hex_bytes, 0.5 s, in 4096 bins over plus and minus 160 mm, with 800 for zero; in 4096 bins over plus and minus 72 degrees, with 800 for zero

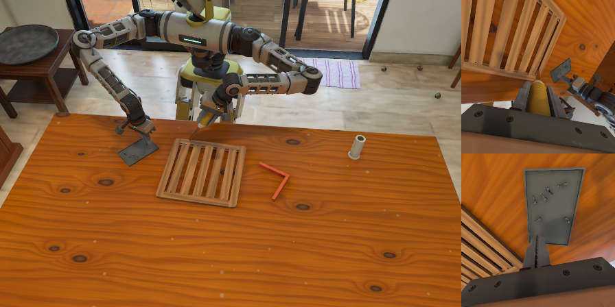R -342 1126 1008, 15 99 -1, -82 13 56, 2. L -99 967 967, -50 86 2, -86 -50 -3, 31. Base. Camera 1171, 0 77 64, 100 0 0

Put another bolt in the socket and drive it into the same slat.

88A8767B397D7A6488FFF8108197F8800800800CE7800800800
